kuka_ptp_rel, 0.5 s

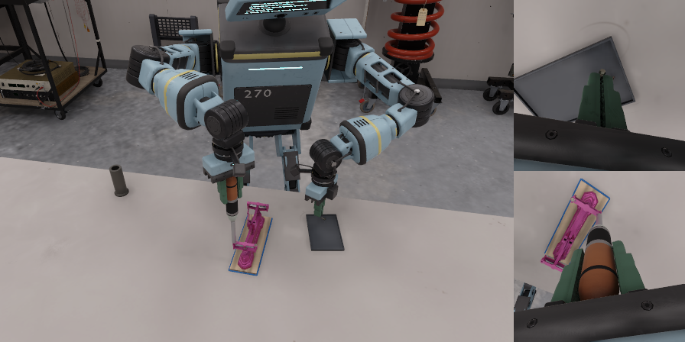R joints 135 23 -111 70 -69 83 16, 610 -165 245, 1 1 -100, 46 -89 0, 30. L joints 108 27 -102 99 80 -76 123, 476 100 45, 0 0 -100, -75 67 0, 2. Torso joints 411. Base. Camera 1341 -170 861, -80 7 -60, 9 100 0

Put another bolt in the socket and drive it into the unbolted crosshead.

R: PTP_REL {A1 0.33, A2 -0.08, A3 0.19, A4 -0.15, A5 0.18, A6 0.44, A7 -0.03}
R: GRIP(0.0)
L: PTP_REL {A1 -1.41, A2 2.72, A3 2.14, A4 2.08, A5 -0.48, A6 3.90, A7 2.19}
L: GRIP(0.3)
